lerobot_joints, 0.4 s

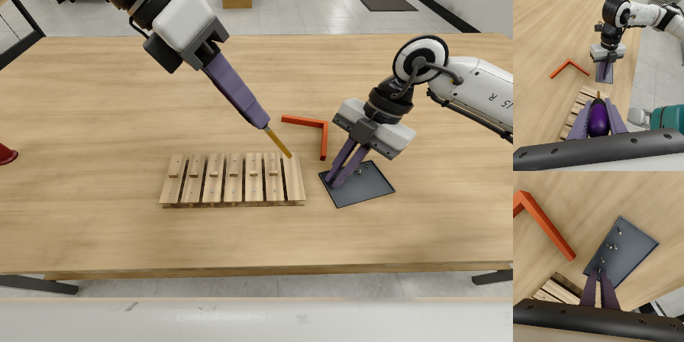R joints 71 49 -69 105 -84 95 106, 404 -180 18, -19 23 -95, -78 -63 0, 10. L joints 92 36 -67 108 108 -80 17, 405 4 205, 0 -55 -83, -85 -44 29, 31. Torso joints 223. Base. Camera 142 0 421, 58 0 -82, 0 -100 0
{"right_j1.pos": 70.9, "right_j2.pos": 49.2, "right_j3.pos": -69.4, "right_j4.pos": 105.0, "right_j5.pos": -83.8, "right_j6.pos": 94.5, "right_j7.pos": 105.8, "right_grip.pos": 8, "left_j1.pos": 91.8, "left_j2.pos": 35.8, "left_j3.pos": -66.9, "left_j4.pos": 108.1, "left_j5.pos": 108.0, "left_j6.pos": -79.9, "left_j7.pos": 17.3, "left_grip.pos": 24, "t1.pos": 222.6, "forward.pos": 0.0, "left.pos": 0.0, "turn_left.pos": 0.0}

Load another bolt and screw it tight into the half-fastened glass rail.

{"right_j1.pos": 70.8, "right_j2.pos": 49.2, "right_j3.pos": -69.4, "right_j4.pos": 104.9, "right_j5.pos": -83.9, "right_j6.pos": 94.4, "right_j7.pos": 105.7, "right_grip.pos": 0, "left_j1.pos": 91.9, "left_j2.pos": 35.8, "left_j3.pos": -66.8, "left_j4.pos": 108.1, "left_j5.pos": 108.1, "left_j6.pos": -80.0, "left_j7.pos": 17.3, "left_grip.pos": 0, "t1.pos": 222.6, "forward.pos": 0.1, "left.pos": -0.1, "turn_left.pos": 0.0}
